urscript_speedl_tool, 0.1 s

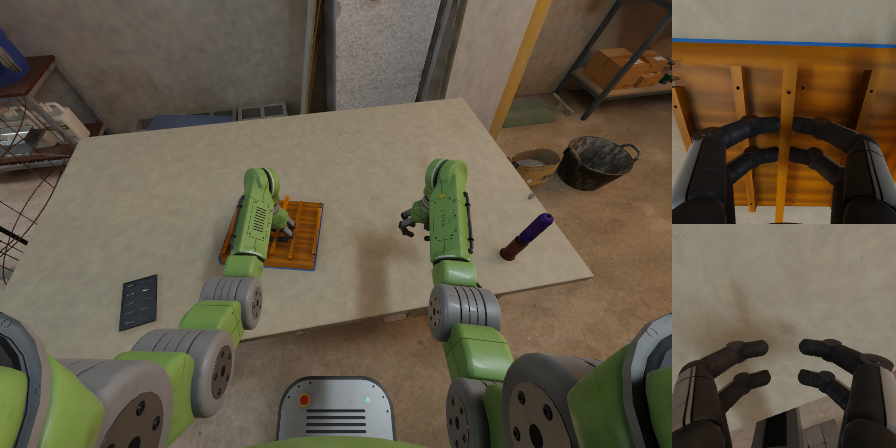R 252 721 449, 0 100 2, 96 0 -28, 30, tips 18 -23 131, 18 23 131, -18 22 130, -18 -23 131. L -190 782 475, -1 100 -1, -100 -1 8, 7, tips 18 13 129, 18 -10 128, -18 -11 129, -18 11 129. Base. Head 0 56. Camera 1577, 0 83 56, 100 0 0

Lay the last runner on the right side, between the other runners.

speedl(in_tool([0.000, 0.000, 0.000, 0.00, 0.00, 0.00]), a=5) # right
rq_move(195) # right
set_thumb([0.000, 0.000, 0.000]) # right
set_index([0.000, 0.000, 0.000]) # right
set_middle([0.000, 0.000, 0.000]) # right
set_ring([0.000, 0.000, 0.000]) # right
speedl(in_tool([-0.004, -0.003, 0.004, 0.00, 0.00, 0.00]), a=5) # left
rq_move(255) # left
set_thumb([0.000, 0.000, 0.000]) # left
set_index([0.000, 0.000, 0.000]) # left
set_middle([0.000, 0.000, 0.000]) # left
set_ring([0.000, 0.000, 0.000]) # left
set_base([0.000, 0.000, 0.00])
set_head([0.00, 0.00])
